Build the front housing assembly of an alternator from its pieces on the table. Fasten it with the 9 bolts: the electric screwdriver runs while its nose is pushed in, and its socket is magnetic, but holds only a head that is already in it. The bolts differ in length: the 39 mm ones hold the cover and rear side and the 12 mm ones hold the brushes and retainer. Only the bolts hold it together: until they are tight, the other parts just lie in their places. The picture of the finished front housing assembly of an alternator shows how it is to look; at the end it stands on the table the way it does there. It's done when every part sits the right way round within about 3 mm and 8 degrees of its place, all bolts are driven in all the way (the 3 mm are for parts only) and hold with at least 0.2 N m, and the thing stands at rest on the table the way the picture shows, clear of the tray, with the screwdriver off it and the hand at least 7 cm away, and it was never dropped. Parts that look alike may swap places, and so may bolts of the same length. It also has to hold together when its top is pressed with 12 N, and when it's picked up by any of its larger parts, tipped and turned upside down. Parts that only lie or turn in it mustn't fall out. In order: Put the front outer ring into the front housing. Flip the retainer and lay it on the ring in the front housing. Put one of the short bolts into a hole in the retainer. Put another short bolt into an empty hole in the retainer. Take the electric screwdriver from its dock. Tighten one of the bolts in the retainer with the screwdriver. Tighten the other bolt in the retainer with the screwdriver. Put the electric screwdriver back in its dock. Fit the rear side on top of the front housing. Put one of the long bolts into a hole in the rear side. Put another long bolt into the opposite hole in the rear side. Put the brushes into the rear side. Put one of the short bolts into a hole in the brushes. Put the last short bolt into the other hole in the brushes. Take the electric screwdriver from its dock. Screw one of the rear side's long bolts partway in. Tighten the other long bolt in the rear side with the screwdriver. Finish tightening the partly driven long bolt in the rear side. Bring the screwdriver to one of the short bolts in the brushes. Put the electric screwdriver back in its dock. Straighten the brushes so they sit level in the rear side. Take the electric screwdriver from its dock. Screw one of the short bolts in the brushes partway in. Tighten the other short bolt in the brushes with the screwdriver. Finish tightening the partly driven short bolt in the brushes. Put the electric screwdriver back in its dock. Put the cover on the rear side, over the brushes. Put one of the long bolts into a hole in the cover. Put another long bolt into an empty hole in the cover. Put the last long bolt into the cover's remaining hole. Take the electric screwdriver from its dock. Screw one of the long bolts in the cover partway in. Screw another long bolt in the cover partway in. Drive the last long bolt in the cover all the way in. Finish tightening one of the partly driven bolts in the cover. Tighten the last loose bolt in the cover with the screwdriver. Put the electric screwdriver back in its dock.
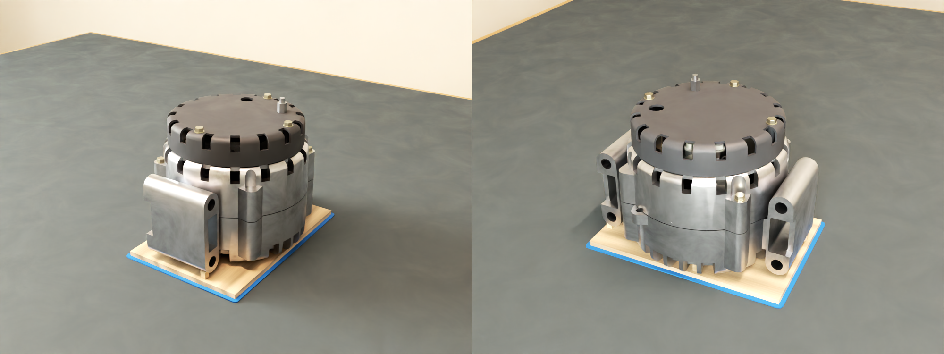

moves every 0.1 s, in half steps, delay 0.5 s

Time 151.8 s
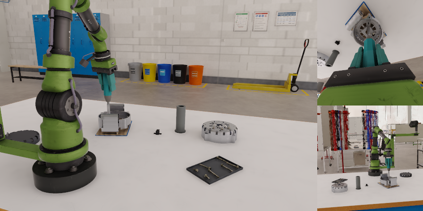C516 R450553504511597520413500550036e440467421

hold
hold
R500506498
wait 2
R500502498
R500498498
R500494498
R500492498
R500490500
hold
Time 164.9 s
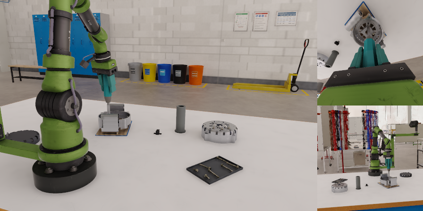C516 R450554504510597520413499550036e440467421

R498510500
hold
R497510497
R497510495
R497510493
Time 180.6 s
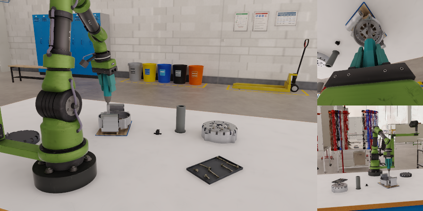C516 R450554504511598519413500550036e440467422

hold
hold
hold
hold
hold
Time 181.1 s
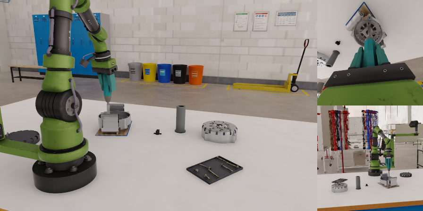C516 R450554504511598519413500550036e440467422

hold
hold
hold
hold
hold
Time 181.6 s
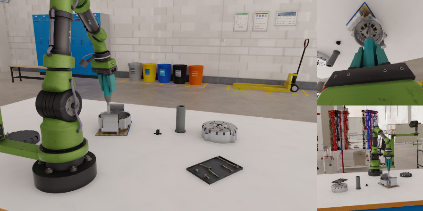C516 R450554504512598518413501550036e440467422

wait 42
R500498500
R500496500
hold
R500496500
R500496500
hold
hold
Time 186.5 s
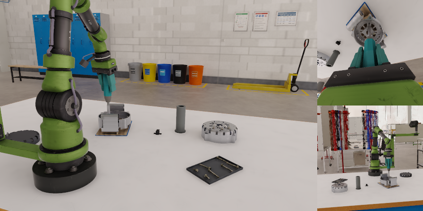C516 R450554504511598518413501550036e440467422

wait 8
R500500498
hold
R502500500
hold
R500498502
R497500503
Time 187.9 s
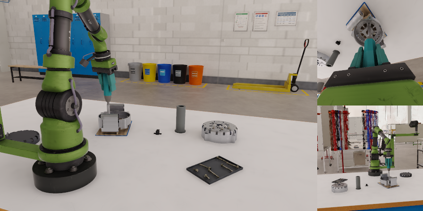C516 R450553504511598518413500550036e440467422

hold
R496500501
R496500499
R498500498
hold
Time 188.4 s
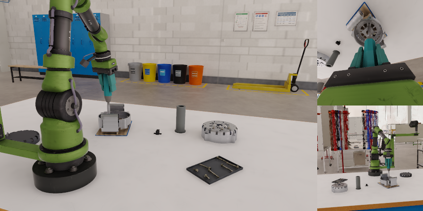C516 R450554504511598518413500550036e440467422

R501502496
hold
R502502498
R502502500
hold
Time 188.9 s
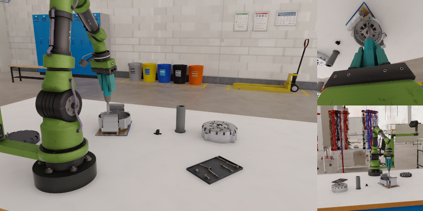C516 R450554504512598518413501550036e440467422

hold
R500502500
hold
hold
hold
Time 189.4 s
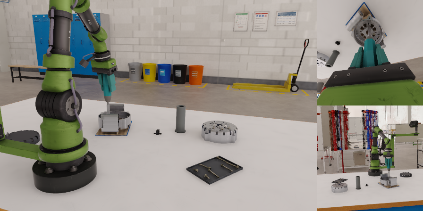C516 R450554504511598519413500550036e440467422

hold
hold
hold
hold
R500504500
R500506500
hold
R500506500
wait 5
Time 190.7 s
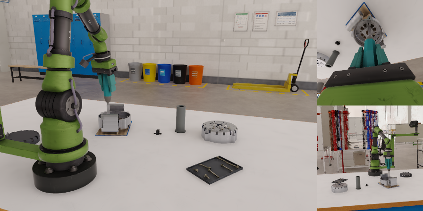C516 R450554504511598519413500550036e440467422

hold
hold
hold
hold
hold
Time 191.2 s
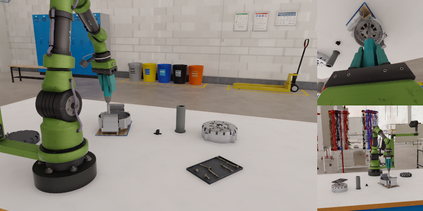C516 R450554504511598518413501550036e440467422

hold
hold
hold
hold
hold
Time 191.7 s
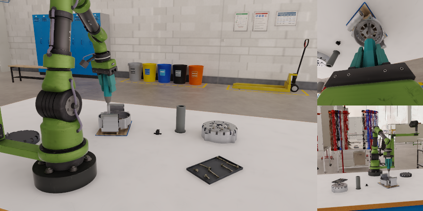C516 R450554504511598518413501550036e440467422

hold
hold
hold
hold
hold
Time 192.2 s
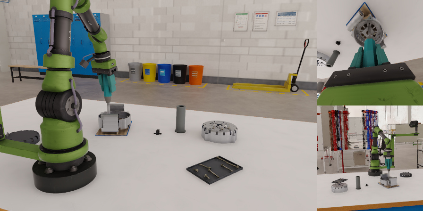C516 R450554504511598518413501550036e440467422

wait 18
R500506502
R500508502
R498508500
R498508500
hold
hold
hold
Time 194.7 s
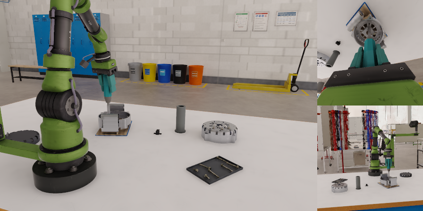C516 R450555504511598518413501550036e440467422

hold
hold
hold
hold
hold
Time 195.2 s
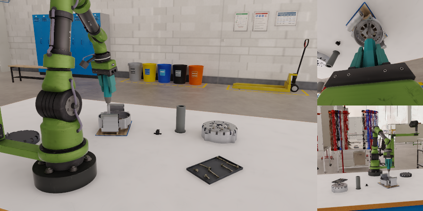C516 R450555504512598518413501550036e440467422

hold
hold
hold
hold
hold
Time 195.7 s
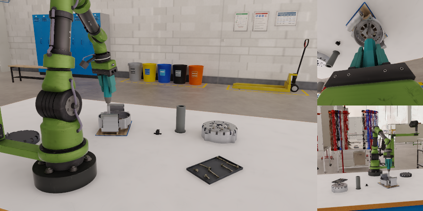C516 R450555504512598518413501550036e440467422

hold
hold
hold
hold
hold
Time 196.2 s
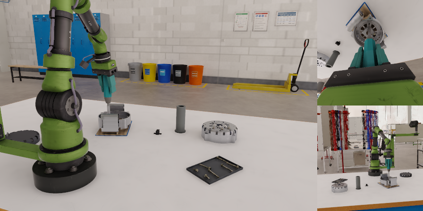C516 R450555504512598518413501550036e440467422

hold
hold
hold
hold
hold
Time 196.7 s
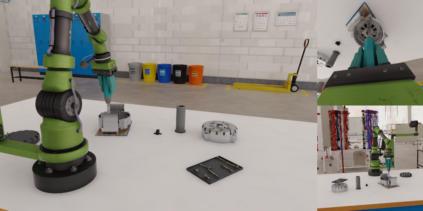C516 R450555504512598518413501550036e440467422

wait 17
R500506500
R500508498
R502508498
R500508498
hold
hold
hold
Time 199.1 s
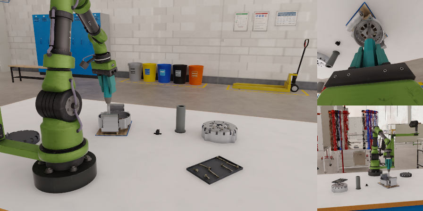C516 R450555504511598518413501550036e440467422

R500508500
hold
R500508498
R500508498
hold
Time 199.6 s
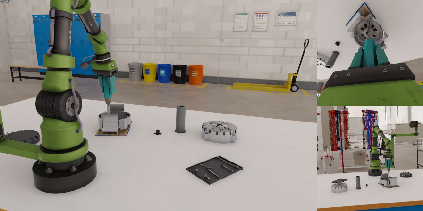C516 R450556504511598519413500550036e440467422

hold
hold
R500510498
hold
hold
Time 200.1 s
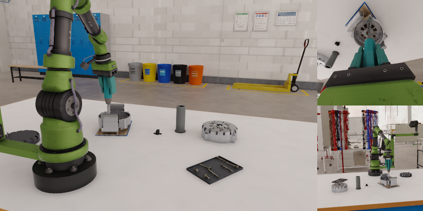C516 R450556504511598519413500550036e440467422

R500510498
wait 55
R500500498
R498482498
R500468500
R499456506
R500464516
R503486523
R503502521
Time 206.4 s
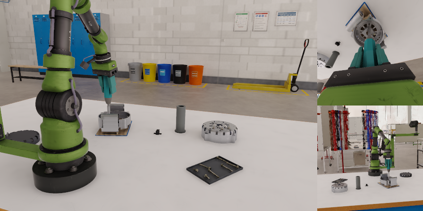C516 R450555504511598519413500550036e440467422

hold
hold
hold
hold
hold
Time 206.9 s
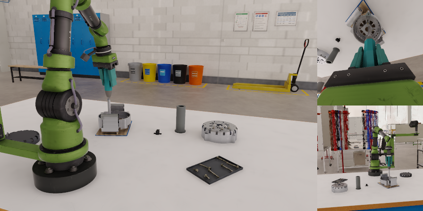C516 R451549507511598518413500550036e440467422

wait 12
R500498502
R499500512
R497502524e515506524
R496506528
R501508525
R499510514
R501510504
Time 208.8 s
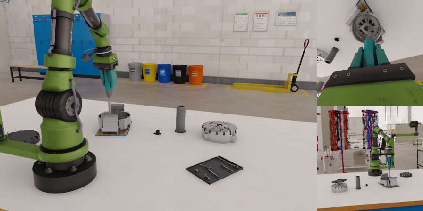C516 R451549508511598519413500550036e441467424

hold
hold
R500498500
hold
hold
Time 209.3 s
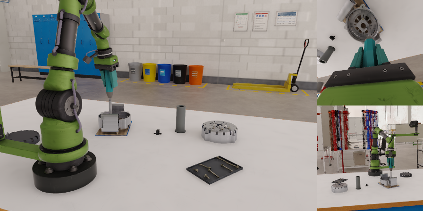C516 R450552514511598518413500550036e444469430

R500500500
R500502500
R500504500
R502504500
R502504500
R500504500
R500506498
R500508498
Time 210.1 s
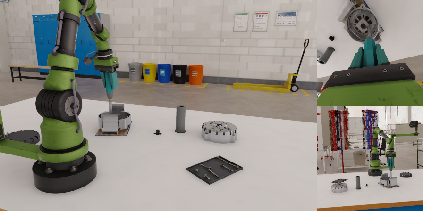C516 R450553514511598519413500550036e444469430

R500508498
hold
hold
R500506500
hold
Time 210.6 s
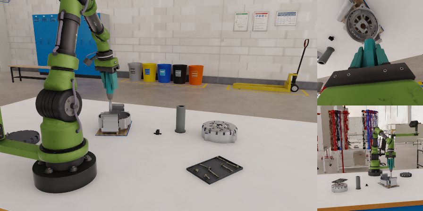C516 R451553514511598519413500550036e444469430

hold
hold
hold
hold
R500504498
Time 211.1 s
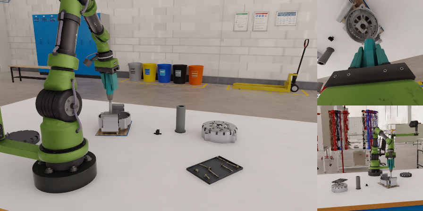C516 R450554514511598519413500550036e444469431

R500506498
R500508500
R500510500
R500510500
hold
R500508498
hold
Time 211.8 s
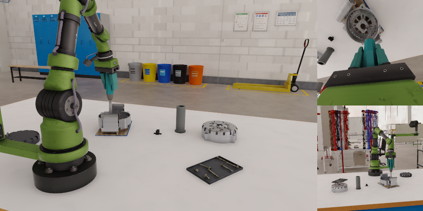C516 R450554514511598519413500550036e444469430

hold
hold
hold
hold
hold
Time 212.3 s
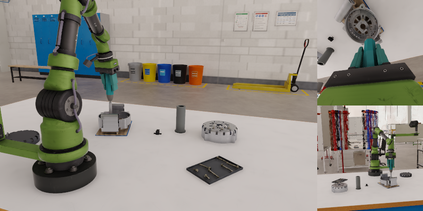C516 R450555514511598519413500550036e444469431

hold
hold
hold
hold
hold
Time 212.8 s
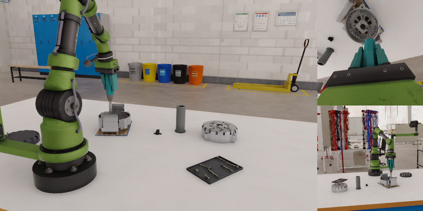C516 R450555514511598519413500550036e444469431

hold
hold
hold
hold
hold
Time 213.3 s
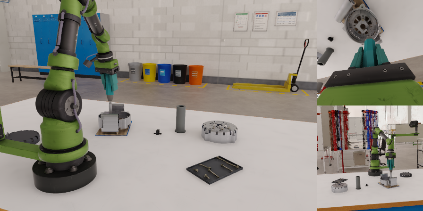C516 R450555514511598519413500550036e444469431

hold
hold
hold
hold
R500508498
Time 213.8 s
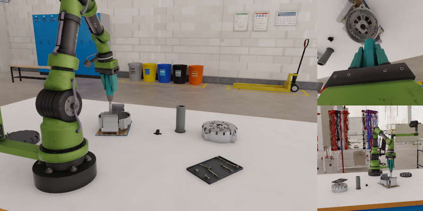C516 R450555514511598519413500550036e444469431

R500510498
hold
hold
R500508498
R500510500
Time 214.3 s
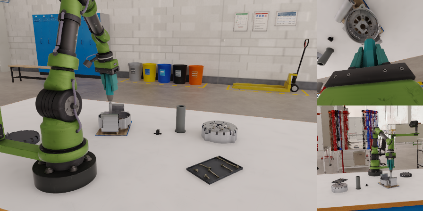C516 R450555514511598519413500550036e444469431

hold
hold
R500508498
R500510498
hold
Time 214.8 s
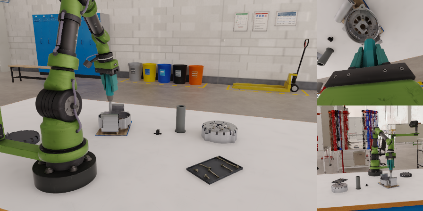C516 R450555514511598519413500550036e444470431

R500510498
hold
hold
R500510498
hold
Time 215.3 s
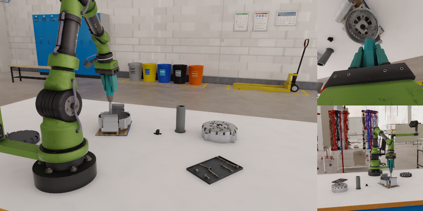C516 R450556514511598519413500550036e444470431

R500510498
hold
hold
hold
hold
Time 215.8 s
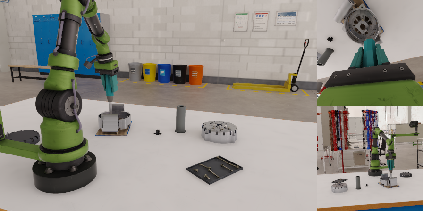C516 R450556514511598519413500550036e444470431

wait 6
R500502498
R500482498
R501472488
R502474464
R501488451
R500500457
R498508473
R499508487
R499506496
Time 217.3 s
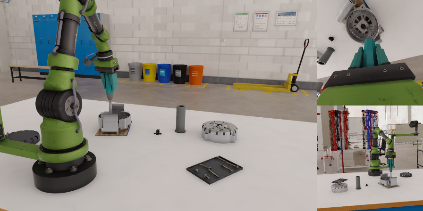C516 R451553513511598519413500550036e444469429

R500504498
R500504500
R500506500
R500506500
R500506500
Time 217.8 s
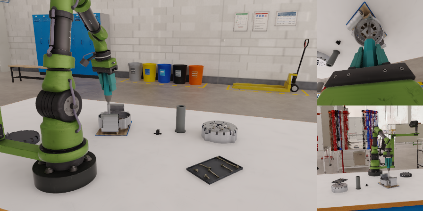C516 R450553504511598519413500550036e441467421

R500506500
R500508500
R500510498
R500512498
R500512498
